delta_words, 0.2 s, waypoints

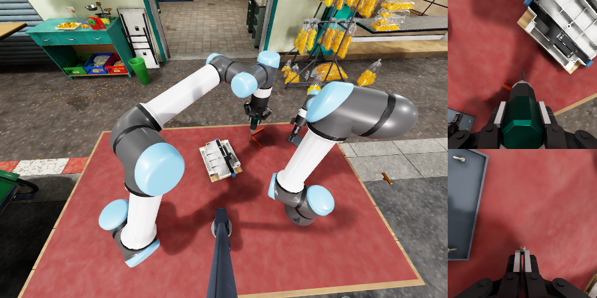R 442 762 605, -24 90 -36, -46 -44 -77, 2. L 157 534 541, 0 100 -2, -90 1 44, 33. Camera 852, 0 83 56, 100 0 0

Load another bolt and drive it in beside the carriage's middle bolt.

R left 23 up 1 tipnear 6 cw 7 tipright 1 close 1 L up 1 tipaway 0 close 33
